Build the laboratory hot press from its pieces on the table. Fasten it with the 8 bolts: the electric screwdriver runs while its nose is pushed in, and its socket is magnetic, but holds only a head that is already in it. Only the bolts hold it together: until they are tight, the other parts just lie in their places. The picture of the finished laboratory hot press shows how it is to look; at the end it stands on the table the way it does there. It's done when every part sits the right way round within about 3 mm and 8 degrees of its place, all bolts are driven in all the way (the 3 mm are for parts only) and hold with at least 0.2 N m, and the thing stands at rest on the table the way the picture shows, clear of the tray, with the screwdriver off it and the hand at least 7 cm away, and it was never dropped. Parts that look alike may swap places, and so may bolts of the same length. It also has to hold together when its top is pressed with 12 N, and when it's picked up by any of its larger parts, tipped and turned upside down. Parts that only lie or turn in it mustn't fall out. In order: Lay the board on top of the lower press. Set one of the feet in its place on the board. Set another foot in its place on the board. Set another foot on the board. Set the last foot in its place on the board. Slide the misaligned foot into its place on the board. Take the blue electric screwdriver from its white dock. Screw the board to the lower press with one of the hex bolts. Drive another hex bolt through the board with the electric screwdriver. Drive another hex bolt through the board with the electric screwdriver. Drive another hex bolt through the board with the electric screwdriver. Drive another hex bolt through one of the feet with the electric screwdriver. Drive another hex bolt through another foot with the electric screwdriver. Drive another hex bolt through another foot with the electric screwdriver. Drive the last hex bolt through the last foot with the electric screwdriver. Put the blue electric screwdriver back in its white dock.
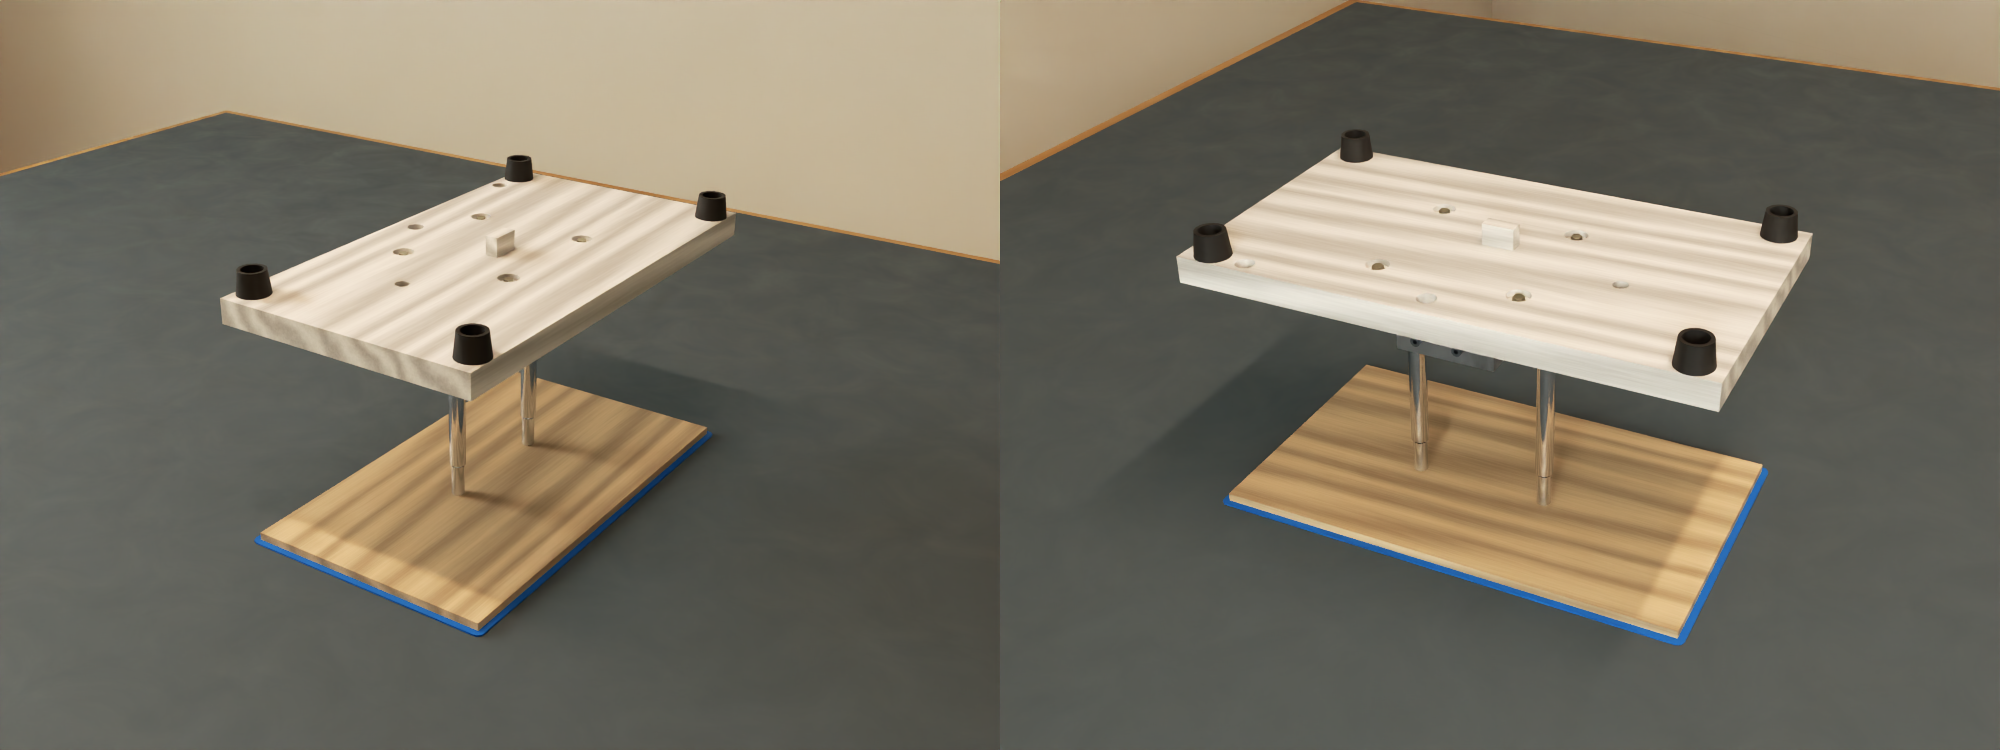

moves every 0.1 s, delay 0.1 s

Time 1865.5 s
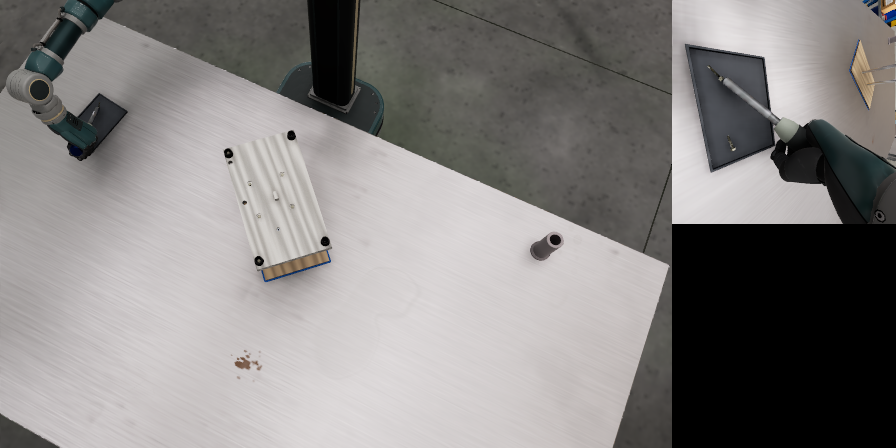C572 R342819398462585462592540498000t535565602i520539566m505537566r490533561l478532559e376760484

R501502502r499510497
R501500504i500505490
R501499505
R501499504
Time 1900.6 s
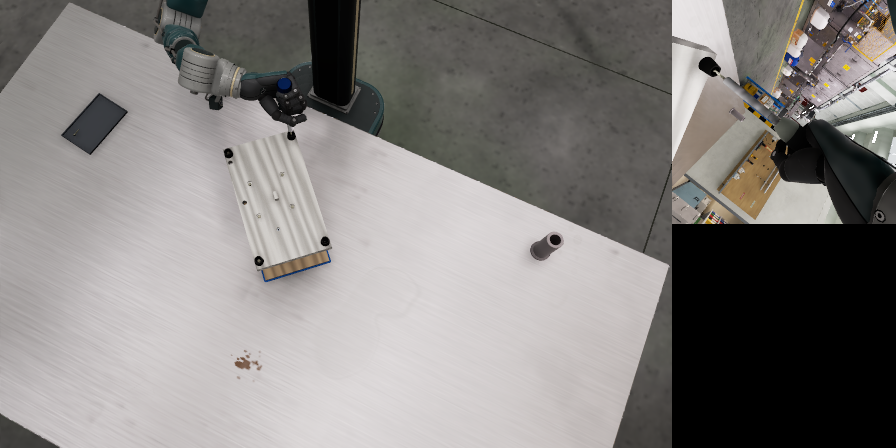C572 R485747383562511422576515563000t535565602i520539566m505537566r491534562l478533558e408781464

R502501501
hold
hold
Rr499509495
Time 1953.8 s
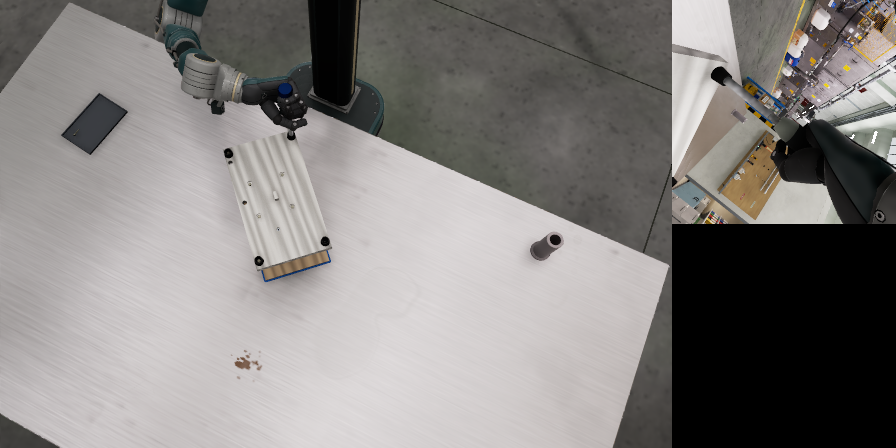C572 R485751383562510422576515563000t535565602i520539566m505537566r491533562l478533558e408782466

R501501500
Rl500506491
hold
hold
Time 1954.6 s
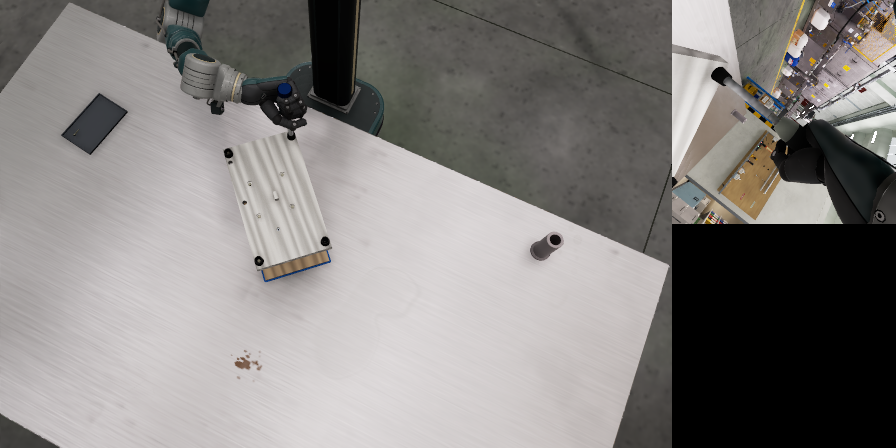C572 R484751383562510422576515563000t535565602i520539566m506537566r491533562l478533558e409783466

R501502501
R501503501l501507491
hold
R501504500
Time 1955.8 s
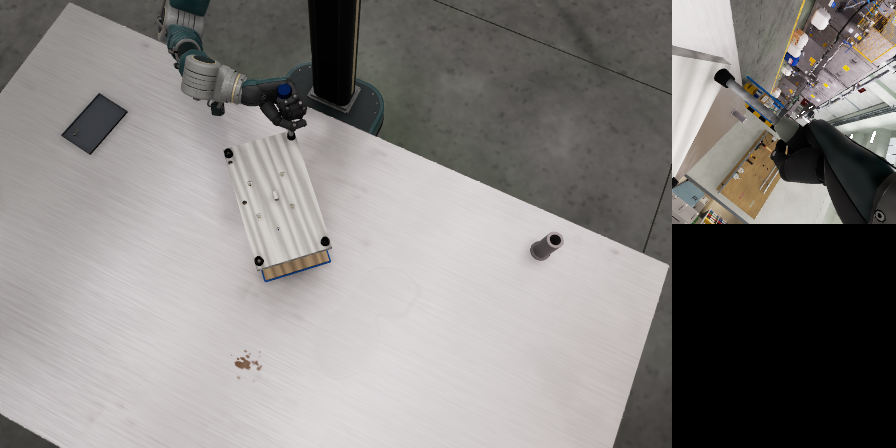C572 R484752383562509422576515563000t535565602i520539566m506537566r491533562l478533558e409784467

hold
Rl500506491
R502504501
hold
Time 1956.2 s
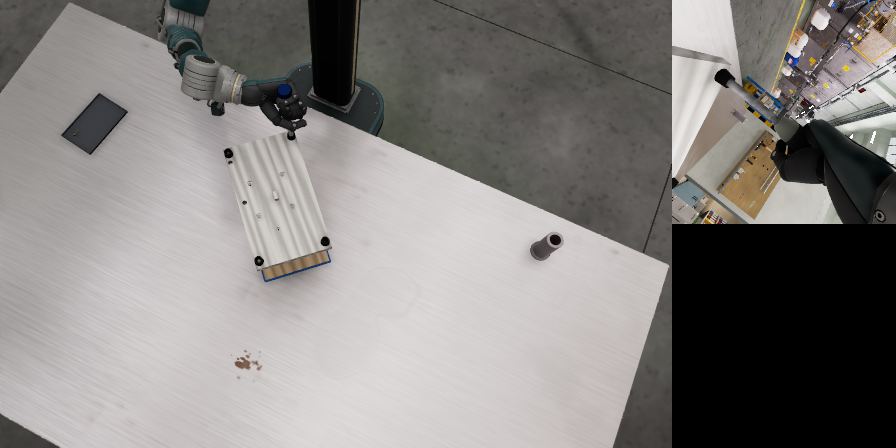C572 R484753383562509422576515563000t535565602i520539566m506537566r491533562l478533558e409784467

hold
hold
R501504500m499508494
hold
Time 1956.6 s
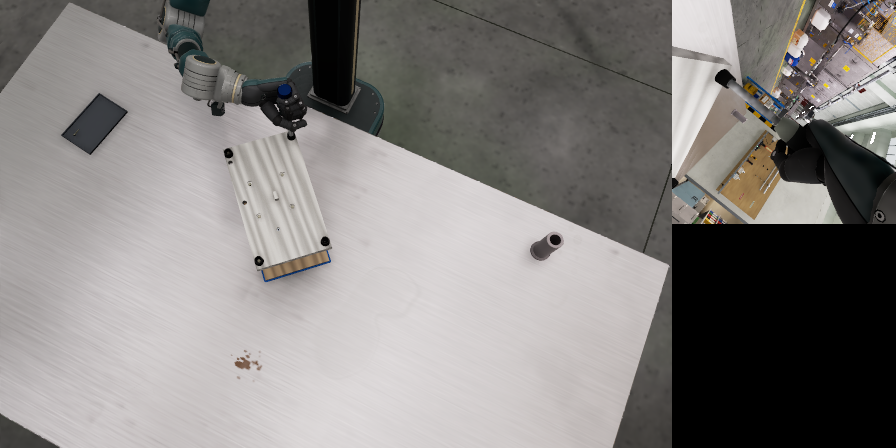C572 R484753383562509422576515563000t535565602i520539566m505537566r491533562l478533558e409784467

hold
hold
hold
R502504501l501507491
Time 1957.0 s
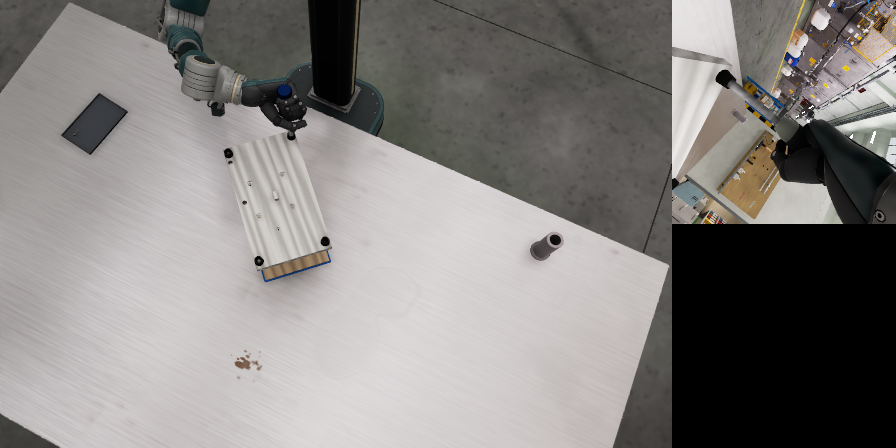C572 R484753383562509422576515563000t535565602i520539566m505537566r491533562l478533558e409784467

hold
Rm500509495
R501504500r500509494
Rl499509490
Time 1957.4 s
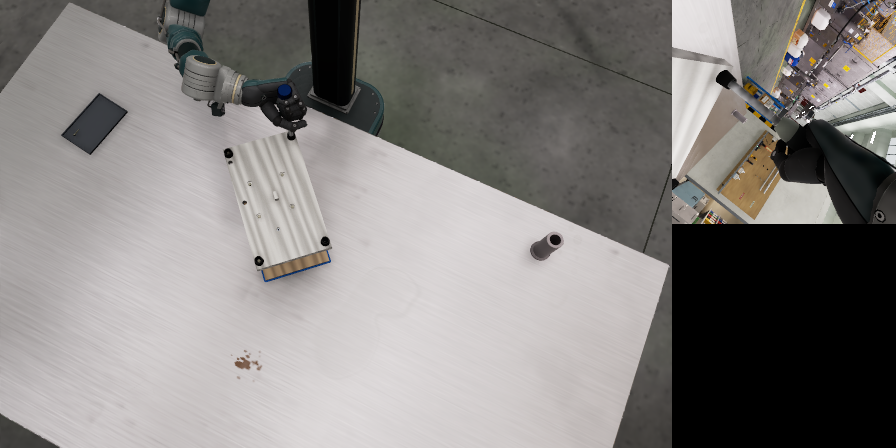C572 R484753383562509422576515563000t535565602i520539566m505537566r491533562l478533558e409784467

hold
hold
hold
R502504501r499509494
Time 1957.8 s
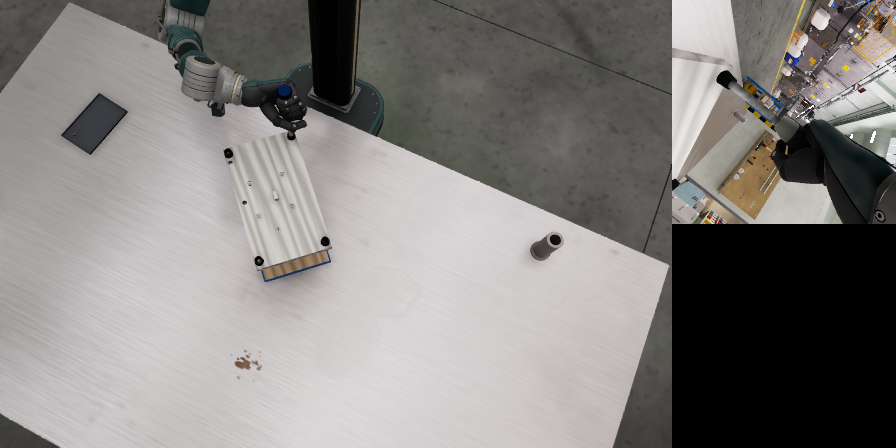C572 R484753383562509422576515563000t535565602i520539566m505537566r491533562l477533558e409784467

hold
hold
Rl500509490
R501504500
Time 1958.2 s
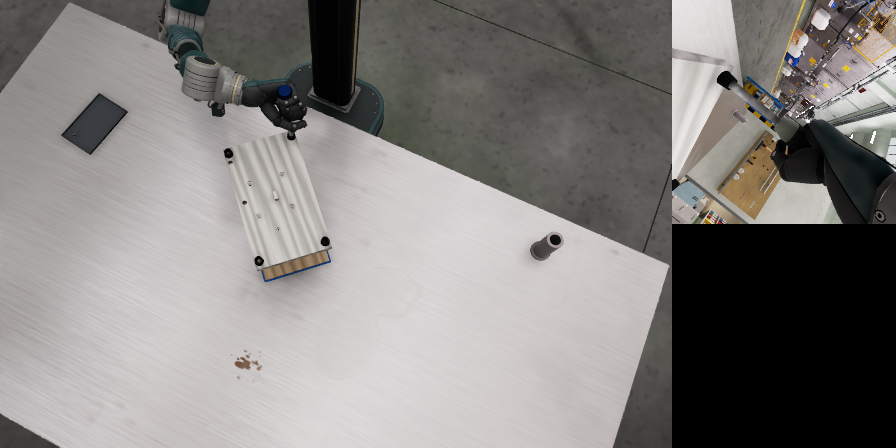C572 R484753383562509422576515563000t535565602i520539566m505537566r491533562l477533558e409784467

Rr498509494
hold
hold
hold
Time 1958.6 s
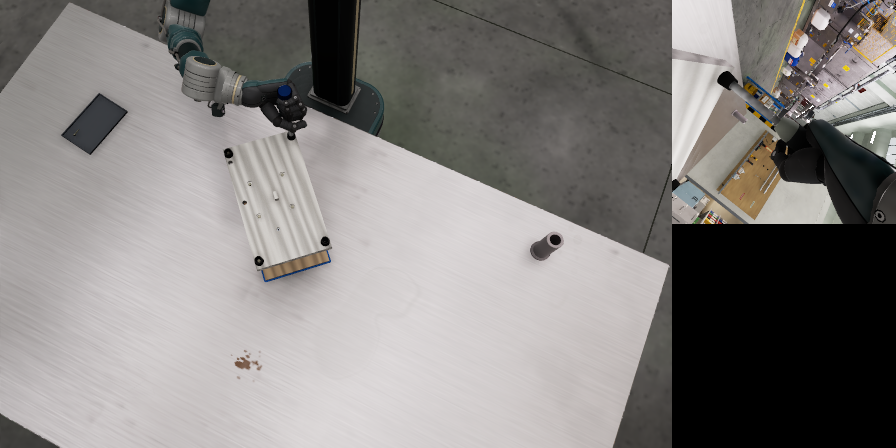C572 R484754383562509422576515563000t535565602i520539566m505537566r490533562l478533558e409784467

hold
R502504501i501506492
Rm500509495r499509494
hold
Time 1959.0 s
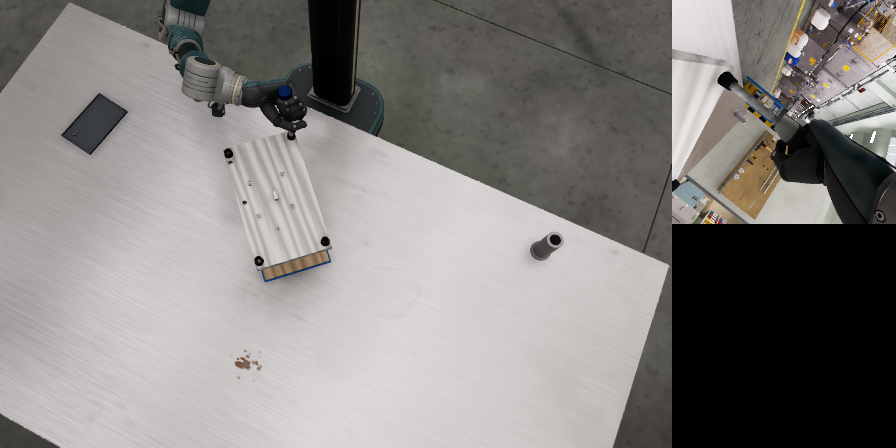C572 R484754383562509422576515563000t535565602i520539566m505537566r490533562l478533558e409784467

R501504500
Ri500506492
hold
hold
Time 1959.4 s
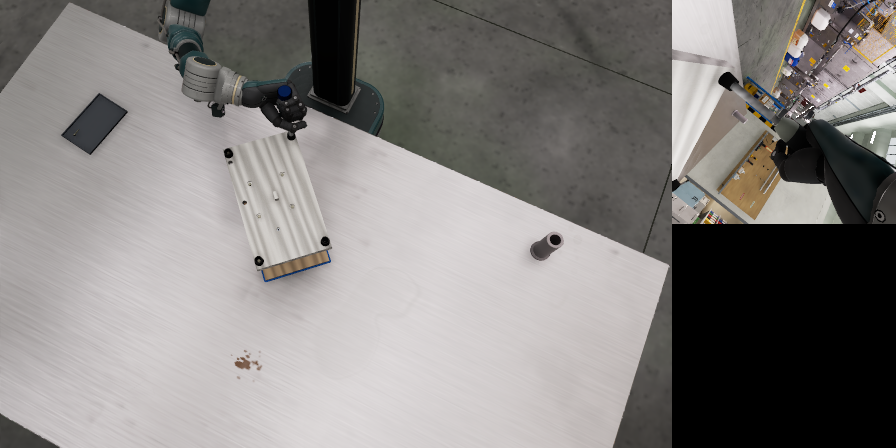C572 R484754383562509422576515563000t535565602i520539566m505537566r490533562l478533558e409784467

hold
hold
R502504501
hold
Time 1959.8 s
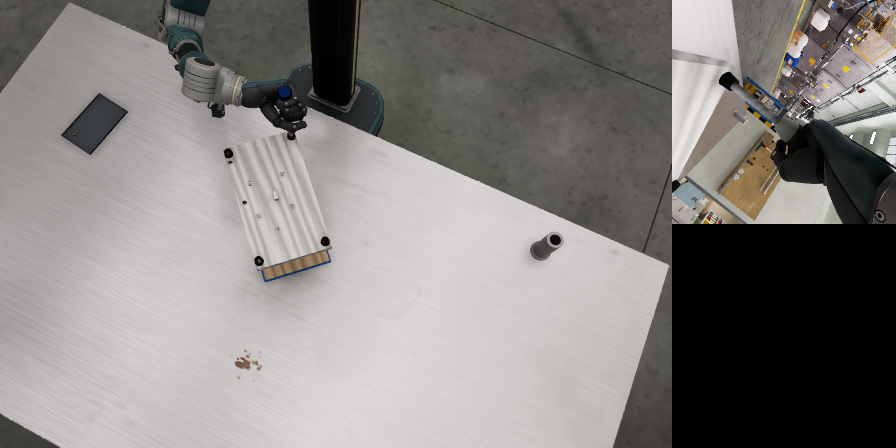C572 R484754383562509422576515563000t535565602i520539566m505538566r490533561l478533558e409784467

hold
hold
Rr500509496
hold
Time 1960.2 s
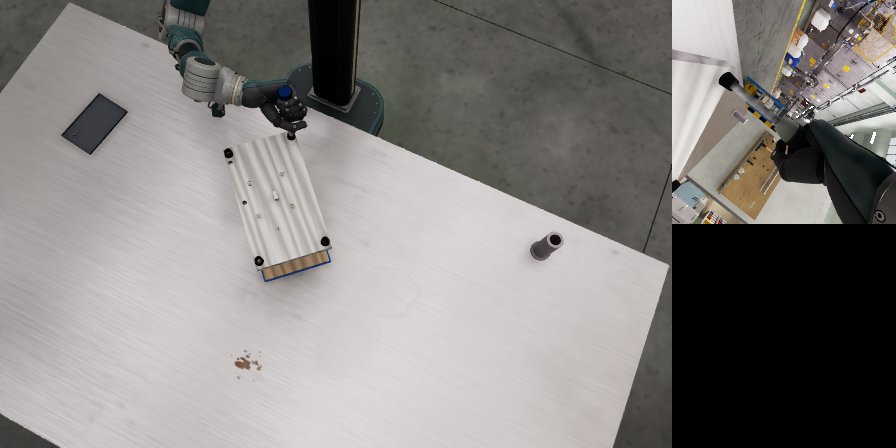C572 R484754383562509422576515563000t535565602i520539566m505538566r491533561l478533558e409784467

hold
hold
Ri500505491r499509496e507506504
Rm500508494
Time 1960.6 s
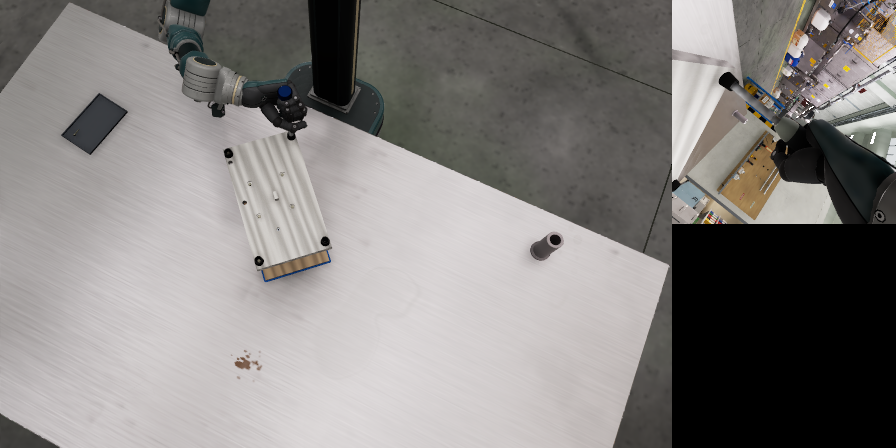C572 R484754383562509422576515563000t535565602i520539566m505538566r491534562l478533558e410785467

hold
hold
hold
Rr498509495
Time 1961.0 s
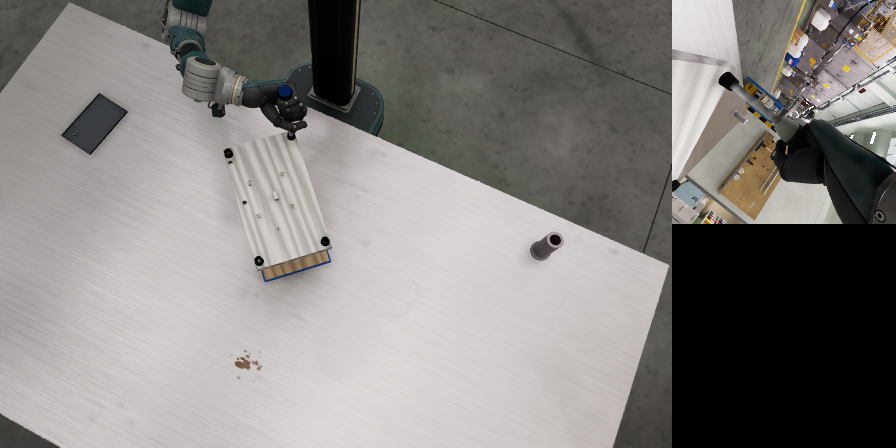C572 R485754383562509422576515563000t535565602i520539566m506537566r491534562l478533558e411785467

hold
hold
hold
Rr499509494
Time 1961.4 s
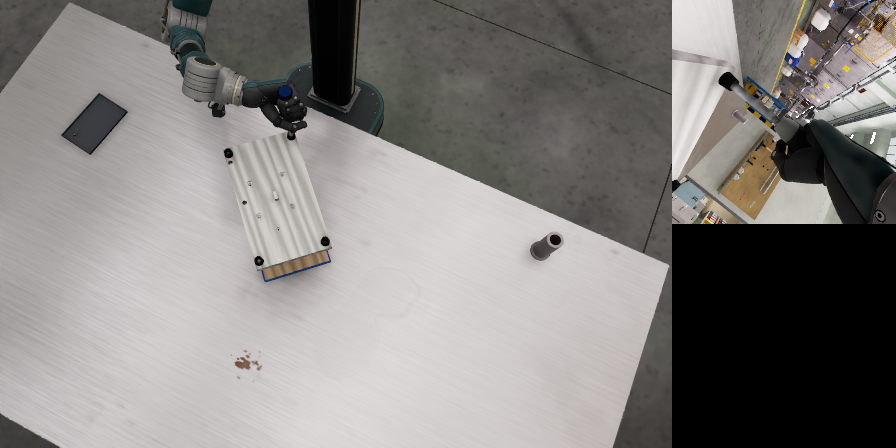C572 R485754383562509422576515563000t535565602i520539566m506537566r490534562l478533558e411785467

hold
hold
hold
hold
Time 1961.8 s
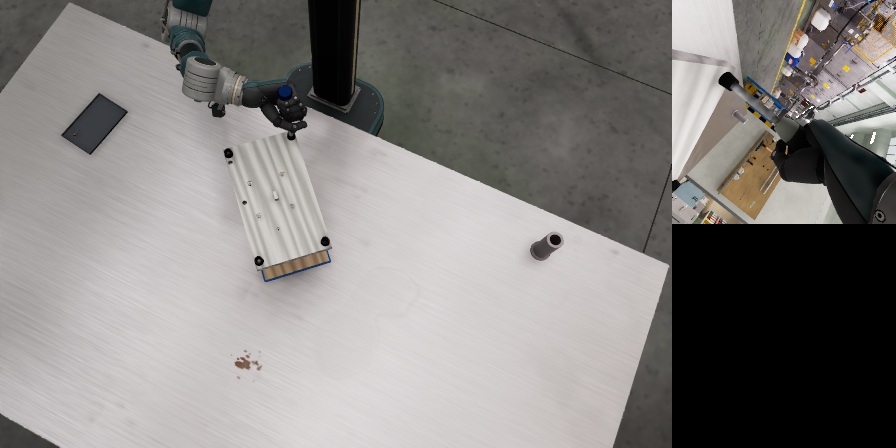C572 R485754383562509422576515563000t535565602i520539566m506537566r490534562l478533558e411785467

hold
Ri501506491
hold
hold
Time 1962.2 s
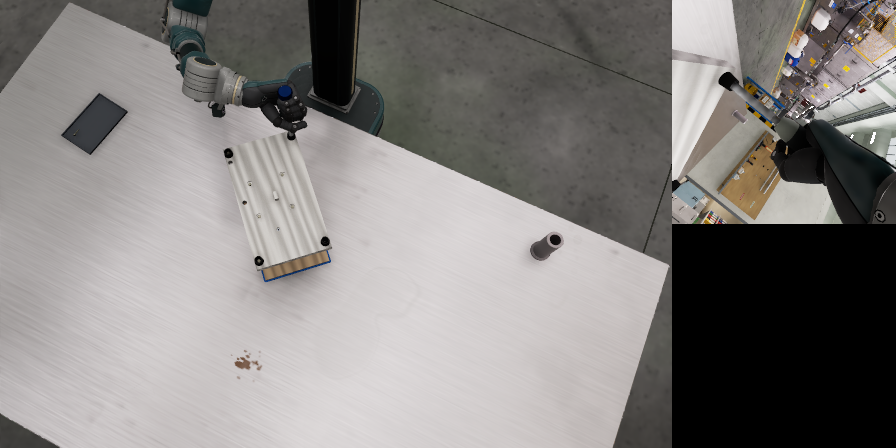C572 R485754383562509422576515563000t535565602i520539566m506537566r490534562l478533558e411785467

hold
hold
hold
hold
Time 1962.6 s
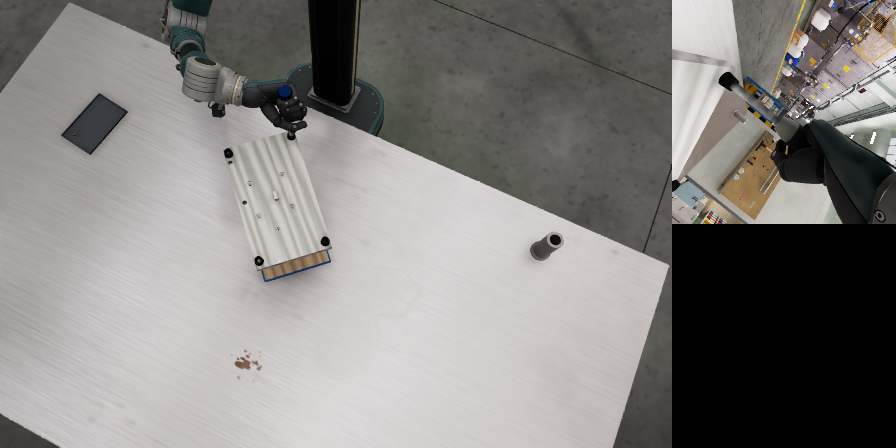C572 R485754383562509422576515563000t535565602i520539566m506537566r490534562l478533558e411785467

Rr499508494
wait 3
Rm500509495
hold
hold
Ri500506492
hold
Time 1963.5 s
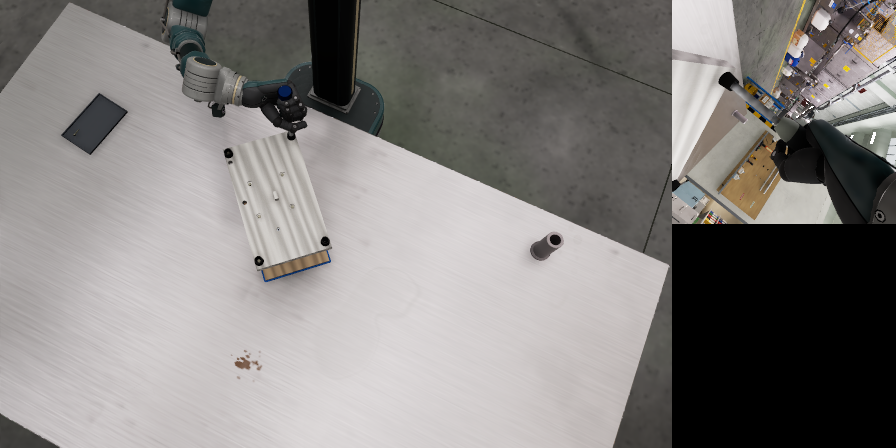C572 R484754383562509422576515563000t535565602i520539566m506537566r491533561l478533558e411785467

hold
Rr500509495
hold
hold
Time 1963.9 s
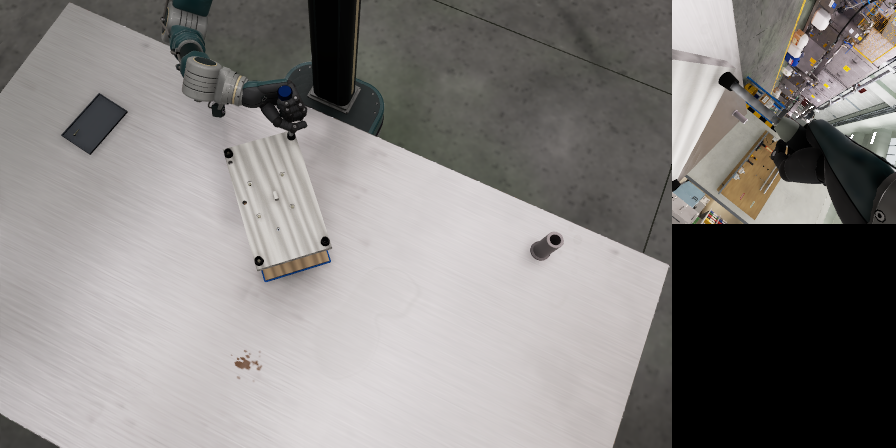C572 R484754383562509422576515563000t535565602i520539566m506537566r491533561l478533558e411785467

hold
Rr499509496
hold
Rr498509496
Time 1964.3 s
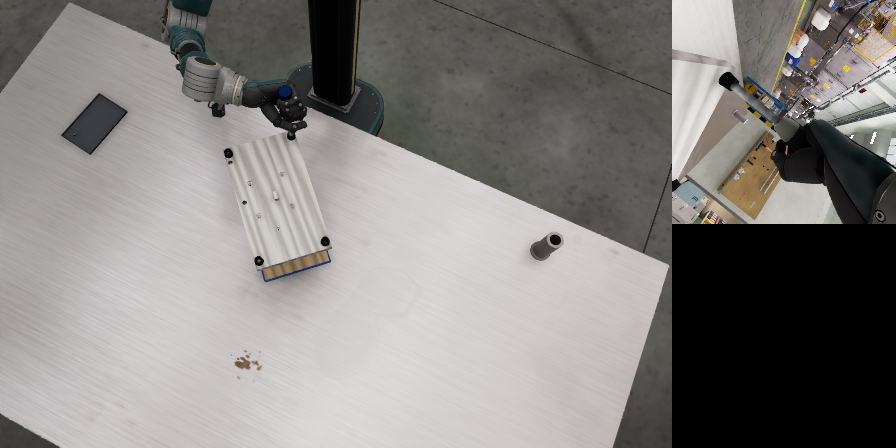C572 R484754383562509422576515563000t535565602i520539566m506537566r491533561l478533558e411785467

hold
hold
hold
hold
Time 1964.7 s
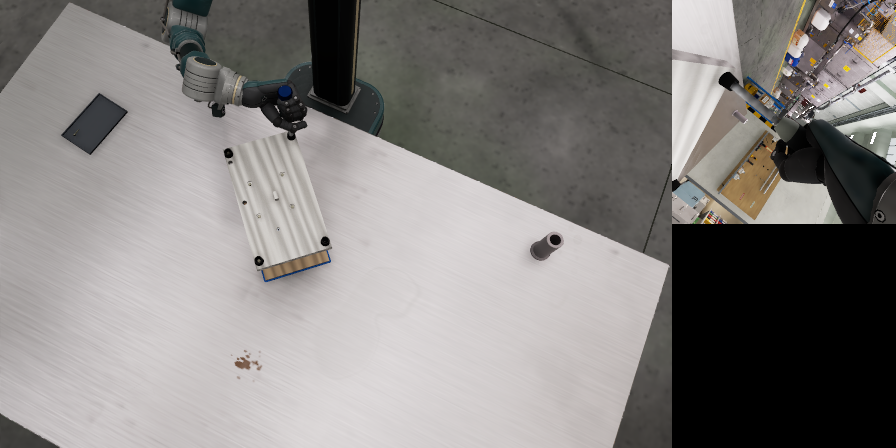C572 R484754383562509422576515563000t535565602i520539566m506537566r490534562l478533558e411785467

Rm499508495
hold
hold
hold
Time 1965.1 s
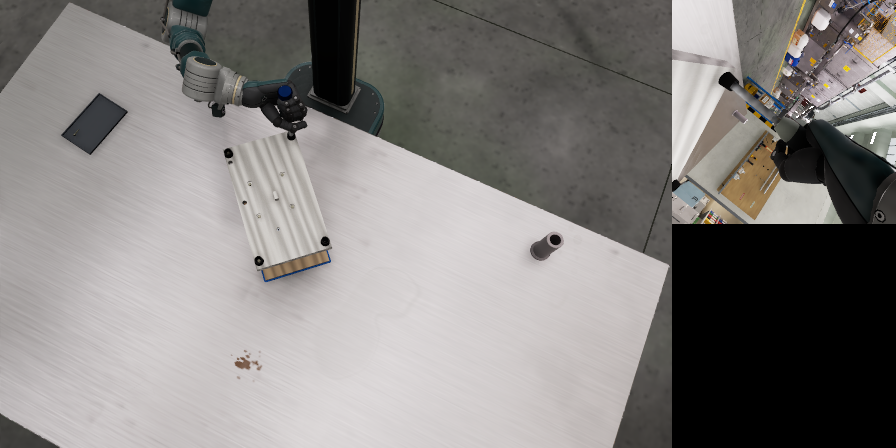C572 R484754383562509422576515563000t535565602i520539566m505537566r490534562l478533558e411785467

hold
hold
R501502500
R501500500500500500500m500508495
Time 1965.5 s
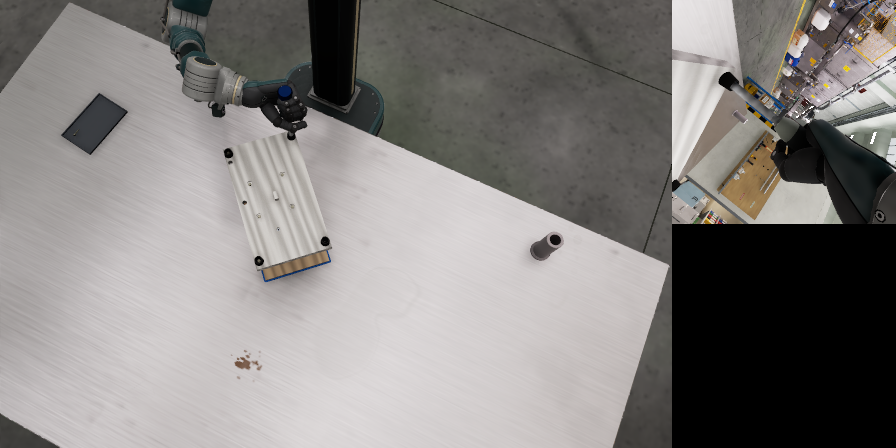C572 R484754383562509422576515563000t535565602i520539566m505537566r490534562l478533558e411785467

R501497499
R501496499500500500500r499509494
R500494500500500500500
R500491501e493493497
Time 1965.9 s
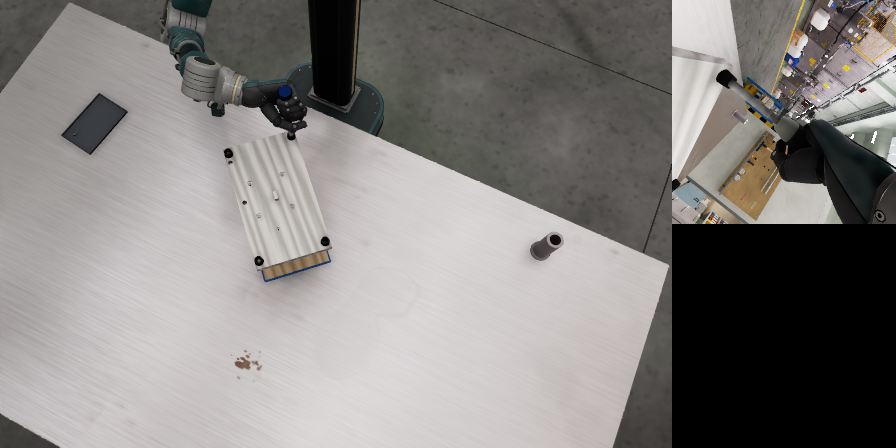C572 R484753382562510422576514563000t535565602i520539566m505537566r491534562l478533558e410784466

R501489501l500508490
R502491501
R502489501
R502487501i500506491
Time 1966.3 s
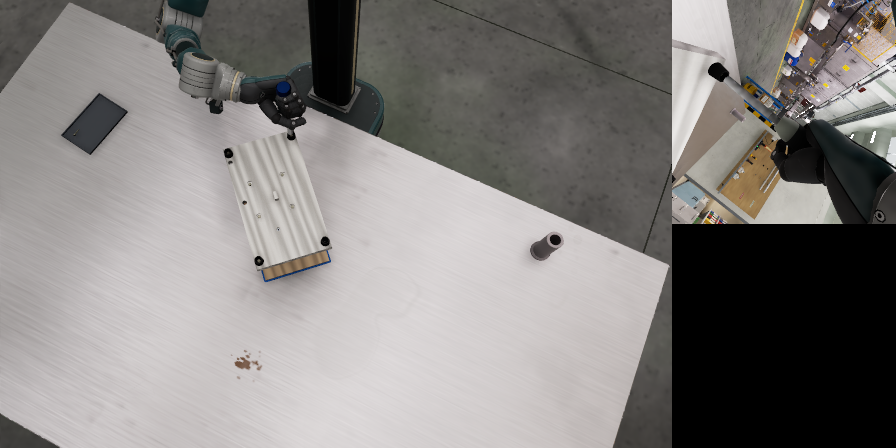C572 R484749382562510422576515563000t535565602i520539566m505537566r491534562l478533558e408782465

R501490502m500508495
R501495501
hold
hold
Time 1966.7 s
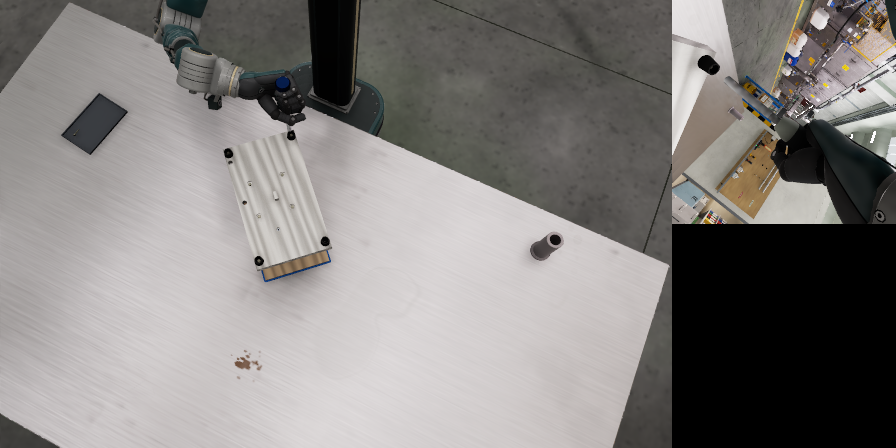C572 R484746382562509422576515563000t535565602i520539566m506537566r491534562l478533558e408781463

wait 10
Ri500505491
hold
hold
hold
hold
hold
hold
Rr499508494
hold
hold
hold
hold
hold
hold
Rr499509495
hold
hold
hold
hold
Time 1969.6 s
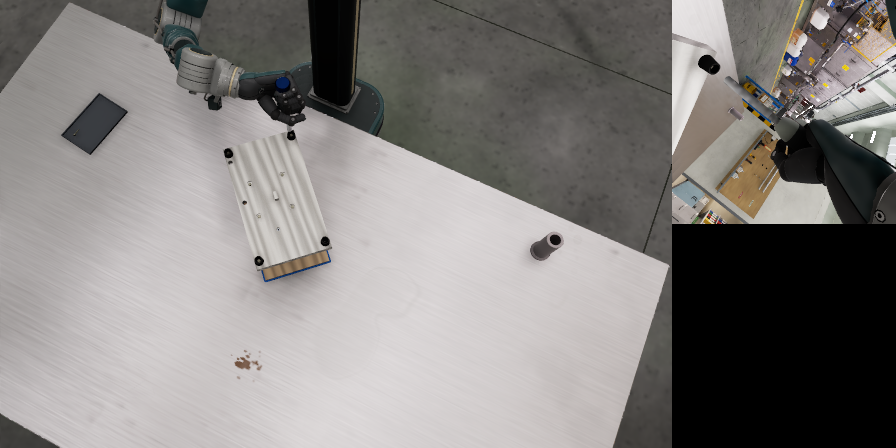C572 R484746382562509422576515563000t535565602i520539566m506537566r490534562l478533558e408781463

hold
hold
hold
hold
hold
Rr498509495
hold
Rl500508491
hold
Ri501506492
hold
Rm499508495
hold
Ri500506492
Rr499508494
hold
hold
hold
hold
hold
Rm500508495
hold
hold
hold
hold
hold
hold
hold
hold
hold
hold
hold
hold
hold
Rr500509495
hold
Ri500506491
hold
hold
Rr498509494
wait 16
Rm500509495
hold
hold
hold
hold
hold
hold
Rr499508494
hold
hold
hold
hold
hold
Rm500508495
hold
hold
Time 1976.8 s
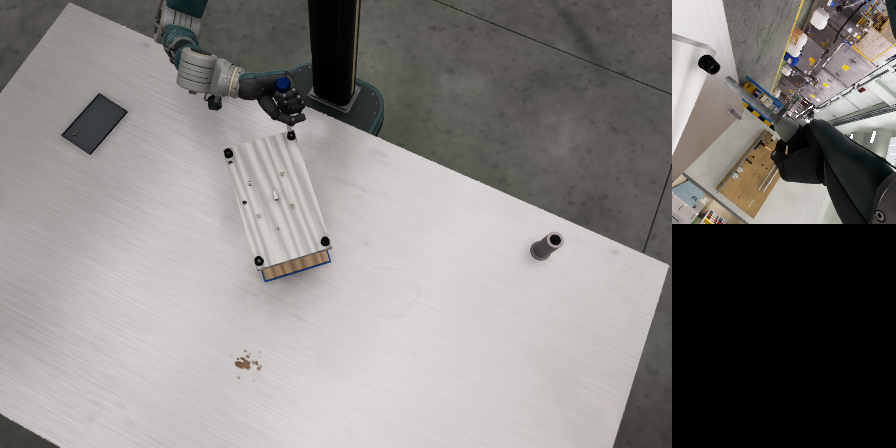C572 R484746382562509422576515563000t535565602i520539566m506537566r491533562l478533558e408781463

hold
Rr499509496
hold
hold
Rr498509495
hold
hold
Rm499508495
hold
hold
hold
hold
hold
hold
hold
Rr499509494
hold
hold
Rl499508491
hold
hold
Rl500508491
Rm500508495
hold
hold
hold
Rr499509494
hold
hold
hold
Rl500508490
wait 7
Rm500508494
hold
hold
hold
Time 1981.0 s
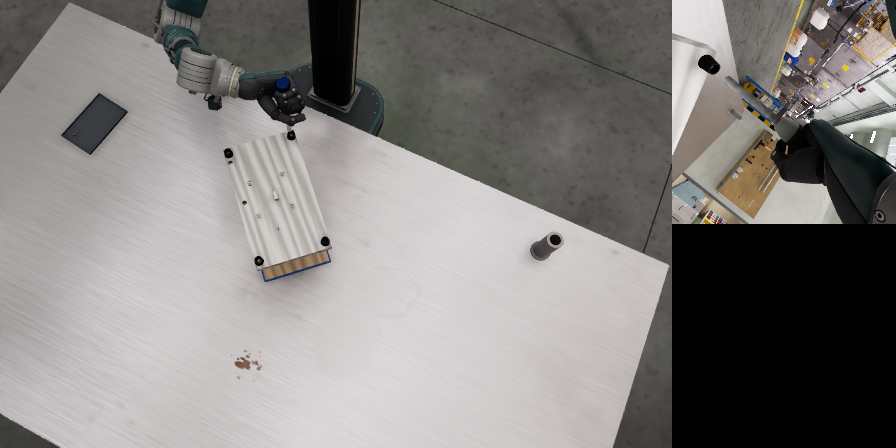C572 R484746382562509422576515563000t535565602i520539566m506537566r491533562l478533558e408781463

hold
hold
Rm500508495
hold
Rl501509490
hold
hold
hold
Rl500507491
Rm499509495
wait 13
R501498499501501501500
R498495493503503503500l500507492
R493493485505505505500
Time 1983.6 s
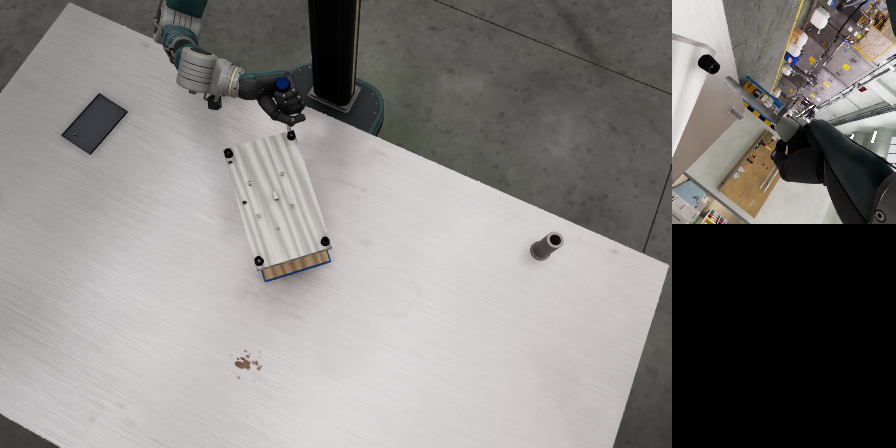C572 R484745381561511421577515562000t535565602i520539566m505537566r491533562l478533558e408780462

R486493477508509507500
R479495472510512509500
R472499468511515511500
R467504466512517512500r498509495
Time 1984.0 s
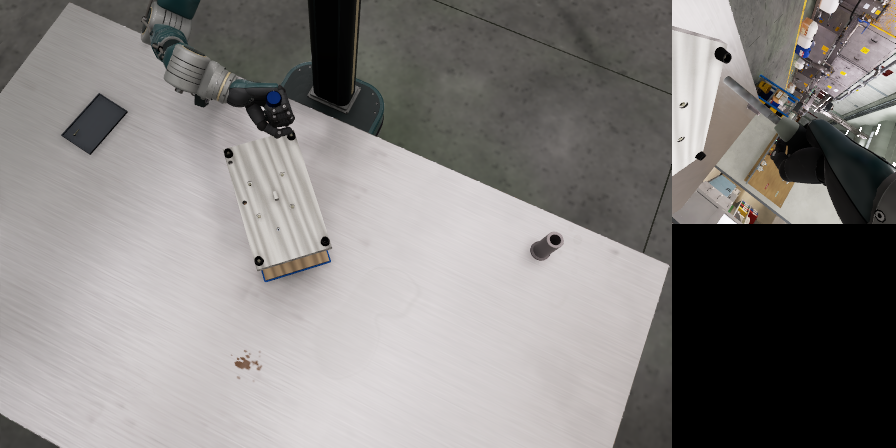C572 R474745369545528415584517551000t535565602i520539566m505537566r491534562l478533558e403770455

R462508467513519512500
R458510470513519512500
R456511475512519513500
R456513479511518513500m500508495
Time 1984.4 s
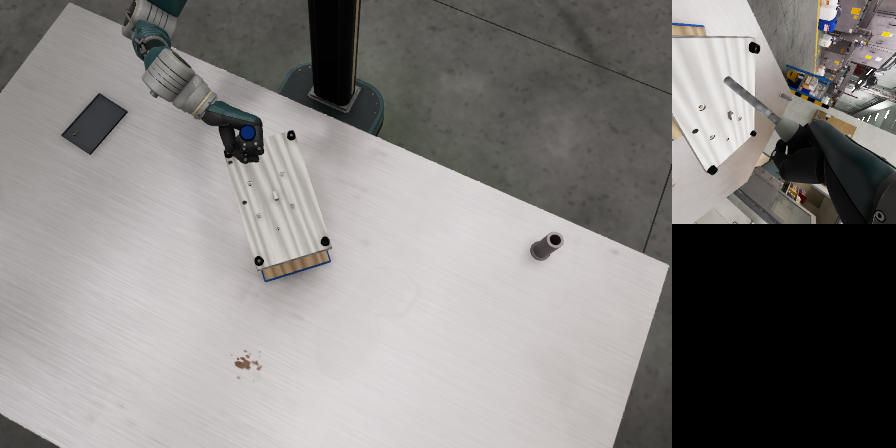C572 R455750356516549414592525531000t535565602i520539566m505538566r490534562l478533558e398759450

R456517483510518512500
R456521485509517511500r499508494
R457526489509516511500l500506491
R458530491508515510500
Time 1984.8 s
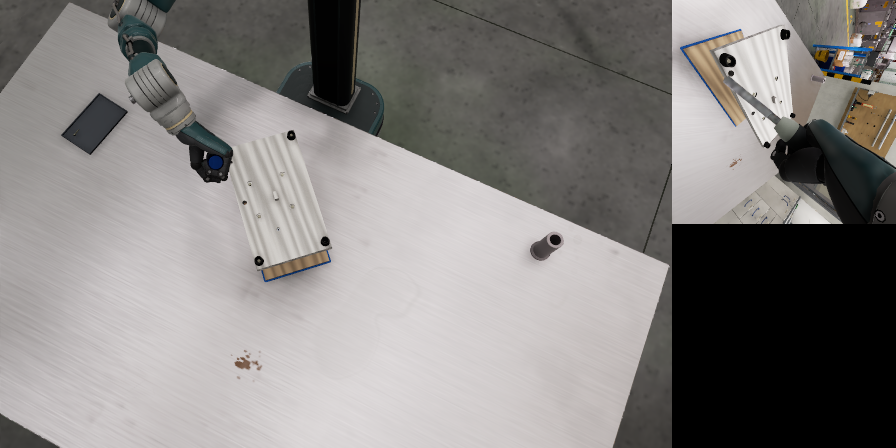C572 R435759350486560421592537512000t535565602i520539566m505537566r490534562l478533558e394754450

R459533495507514510500
R459533497506514510500
R459531499506514510500r500509494
R458530500506514511500
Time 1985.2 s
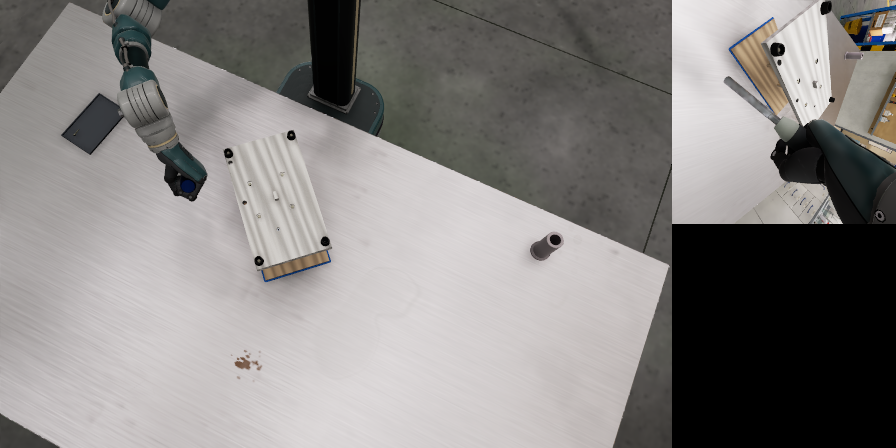C572 R416773349463563432587549498000t535565602i520539566m505537566r490534562l477533558e392754452

R456528502506514511500
R454528504506515511500
R453527507506515511500l501507491
R454526509505515511500
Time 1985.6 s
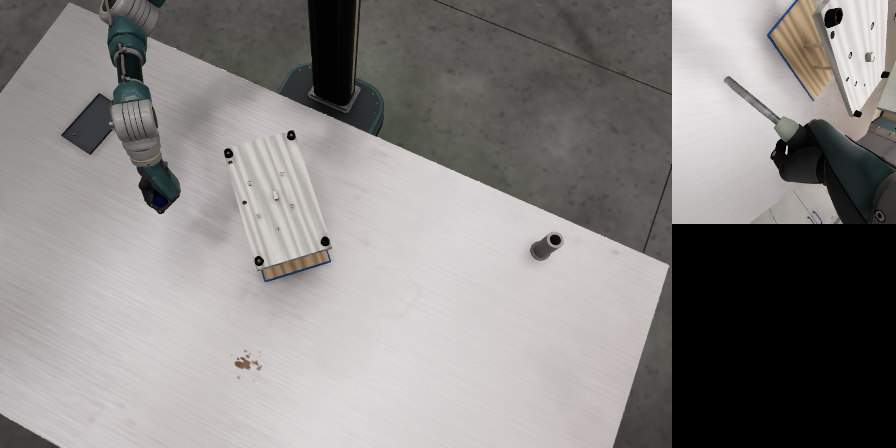C572 R395785351440560447576563485000t535565602i520539566m505537566r491534562l478533558e390754454

R453524512505514512500
R452522514505514512500r498508494
R451520516504514512500
R452517516503515513500
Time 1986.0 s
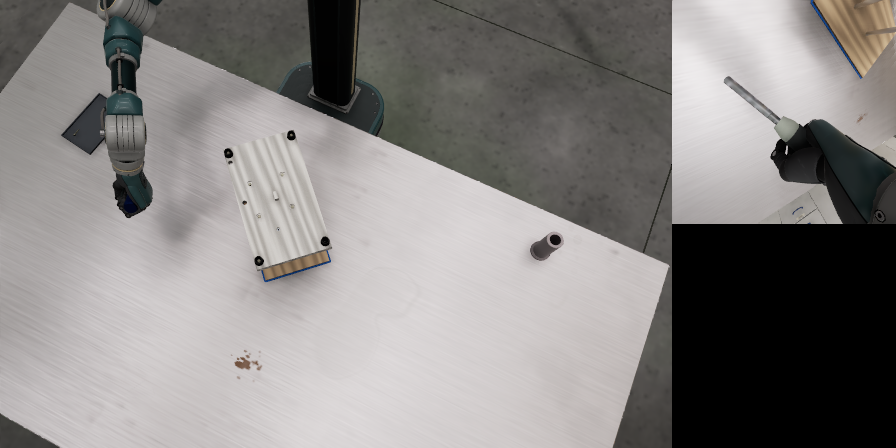C572 R374795357421551465560576476000t535565602i520539566m505537566r491533562l478533558e388755456

R452515517504514514500
R451513518504514514500
R451511521503514514500l500506490
R452508523502514515500
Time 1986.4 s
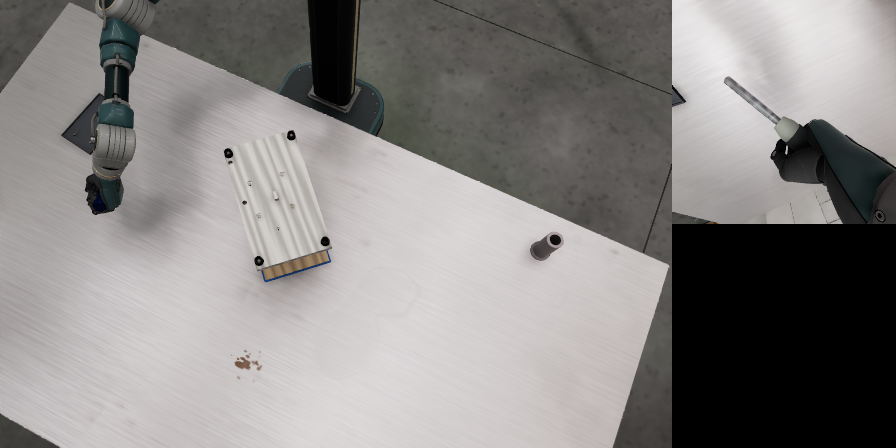C572 R352800365407535486538587470000t535565602i520539566m505537566r490533562l478533558e388755457

R453505525503513515500
R454503526503513516500
R456504527503513516500
R459506527502512516500l501507491
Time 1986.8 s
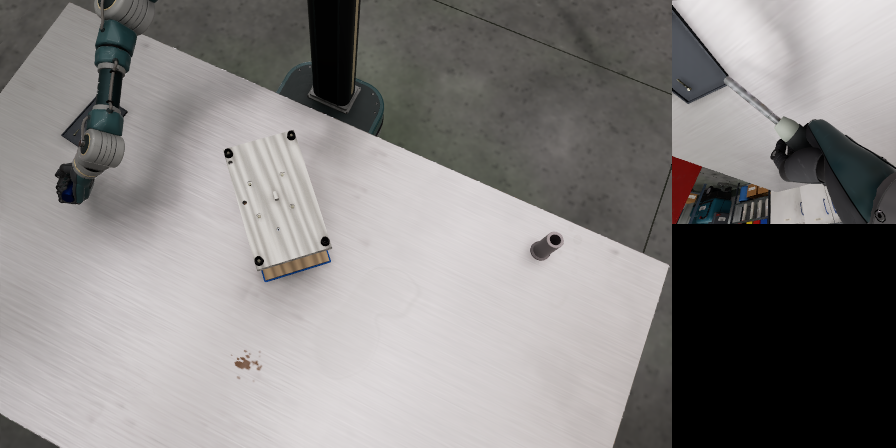C572 R332802377401513505511594469000t535565602i520539566m505537566r490533562l478533558e388755458

R466507523502509514500
R474507518501507511500
R483506513501505508500r499509495
R489503509501503505500
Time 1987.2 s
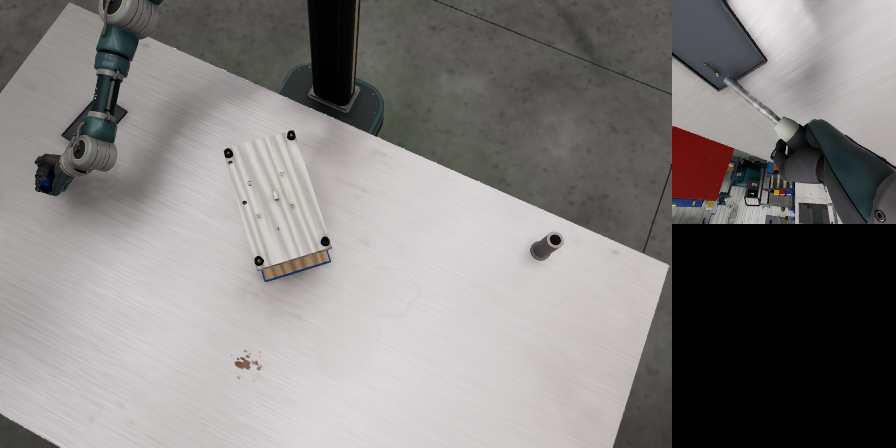C572 R319805385401496517491595471000t535565602i520539566m505537566r490533562l478533558e390756455

R496501505
R500499502
hold
Ri500506492
hold
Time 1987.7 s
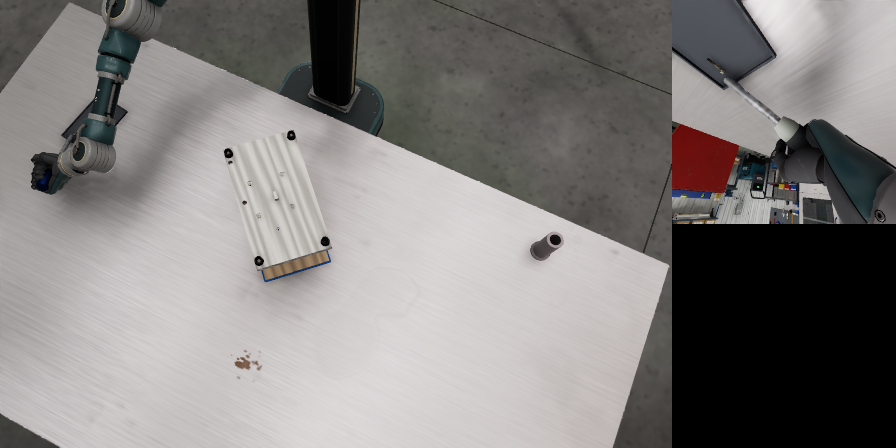C572 R318806386402494517489595471000t535565602i520539566m505537566r491533562l478533558e391757455

hold
hold
hold
hold
Rl500507492
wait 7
Rl501507491
hold
hold
hold
hold
hold
Rr500508494
hold
hold
hold
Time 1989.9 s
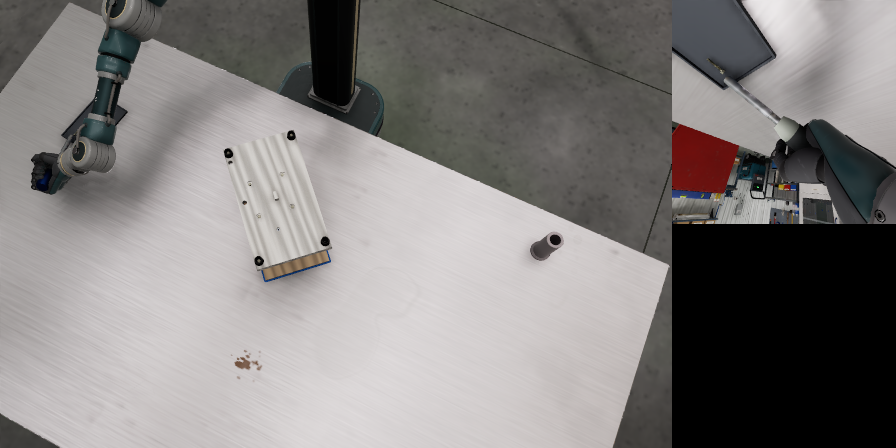C572 R318806386402494517489595471000t535565602i520539566m506537566r491533562l478533558e391757455

Rl500506491
Rr499509494
hold
Rr498509494
Ri501505491
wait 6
Ri500506492
hold
hold
hold
Rr499509495
hold
Ri500506492
hold
hold
hold
hold
Rl501507491
hold
Ri499506491
hold
hold
hold
Rl500507491
hold
Ri500506491
Rr499508494
hold
hold
Ri501506492
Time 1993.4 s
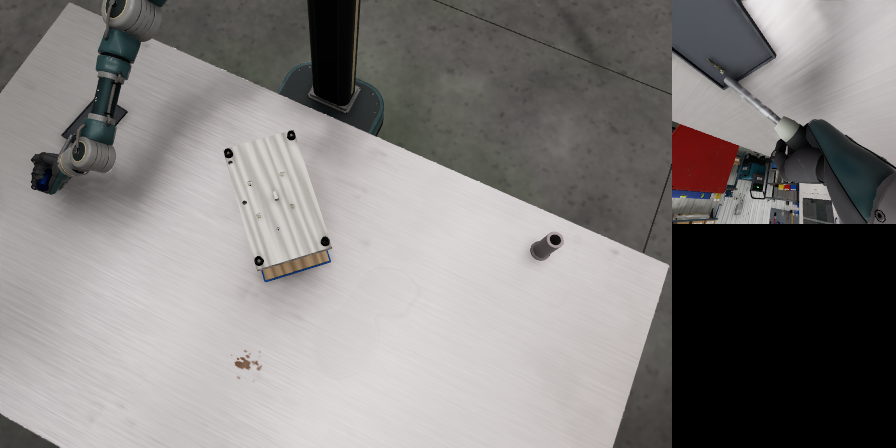C572 R318806386402494517489595471000t535565602i520539566m506537566r490533562l478533558e391757455

hold
hold
Rr498509494
hold
hold
hold
hold
hold
Rr499509495
hold
hold
hold
Ri500506491
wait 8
Rl499506492
hold
hold
Rl500507492
Rr499509494
hold
Rl501507491
Ri499506492
hold
hold
hold
Rl500506491
Ri500506491
Rr499508494
hold
hold
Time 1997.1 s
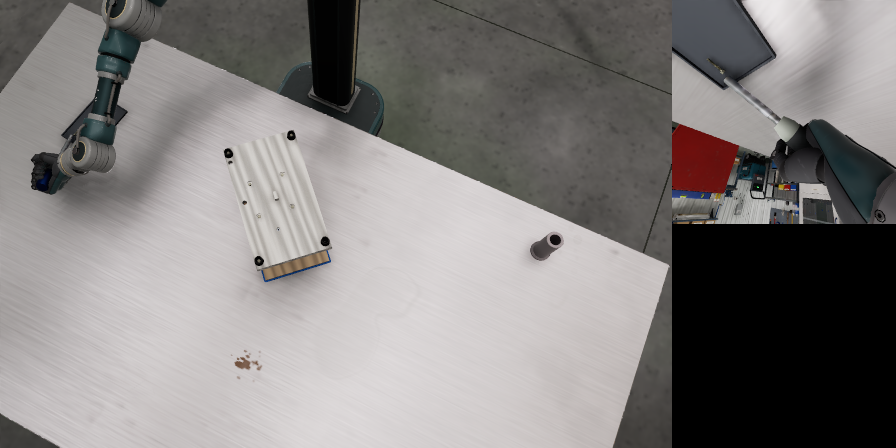C572 R318806386402494517489595471000t535565602i520539566m506537566r491533562l478533558e391757455

Ri501506492
hold
hold
hold
hold
hold
hold
hold
hold
Rm499509495
Rl501507491
hold
hold
hold
hold
Ri500506491
hold
hold
hold
Rr499509495
hold
Rl500506491
hold
hold
Rm500508495
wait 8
Rr499508494
hold
hold
hold
hold
Rl501507491
hold
hold
hold
Rr498509495
hold
hold
hold
hold
hold
hold
Rm500509496
Rr499509494
Rl500506491
hold
